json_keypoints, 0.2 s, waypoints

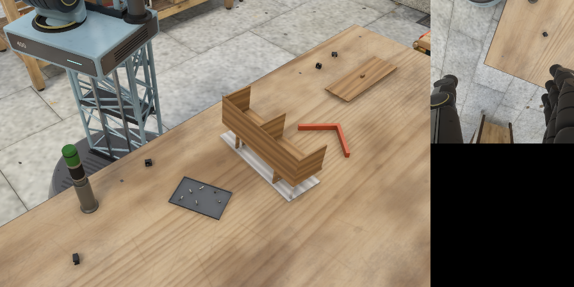R 667 231 1081, -1 0 -100, 1 100 0, 152, tips 0 -92 176, 30 90 178, 0 90 178, -30 90 178. Base. Camera 850 943 1638, -63 -33 -71, -46 89 0
{"arm": {"points": [667.5, 231.3, 1201.1, 666.3, 144.9, 1081.3, 667.2, 317.2, 1080.9], "thumb": [0.0, -92.4, 176.0], "index": [30.3, 90.2, 178.2], "middle": [0.0, 90.2, 178.2], "ring": [-30.3, 90.2, 178.2]}, "base": [0.0, 0.0, 0.000]}

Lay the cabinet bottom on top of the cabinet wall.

{"arm": {"points": [666.6, 231.2, 1201.6, 665.7, 144.9, 1081.7, 666.6, 317.2, 1081.5], "middle": [0.0, 90.1, 178.2], "ring": [-30.3, 90.1, 178.2]}, "base": [-54.0, 0.0, 0.000]}
